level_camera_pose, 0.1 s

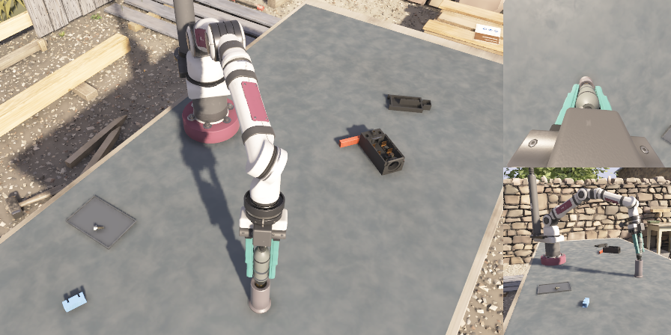R 18 738 423, -2 97 -25, -100 0 7, 30. Camera 880, 0 73 68, 100 0 0
R505685356498597475400500507030

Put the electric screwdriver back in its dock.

R505685356498597475400500508000
